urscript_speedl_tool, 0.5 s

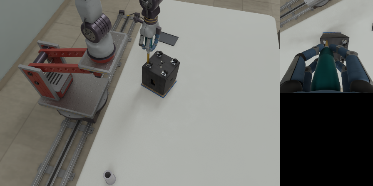R 45 704 720, 0 100 -2, 59 2 81, 12, tips 20 -13 146, 18 15 146, -18 5 143, -18 -5 143. Base. Camera 1001, 0 84 54, 100 0 0

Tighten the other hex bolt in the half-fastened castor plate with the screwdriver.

speedl(in_tool([-0.001, -0.001, 0.007, 0.00, 0.00, 0.00]), a=5)
rq_move(254)
set_thumb([0.000, 0.000, 0.000])
set_index([0.000, 0.000, 0.000])
set_middle([0.000, 0.000, 0.000])
set_ring([0.000, 0.000, 0.000])
set_base([0.000, 0.000, 0.000])
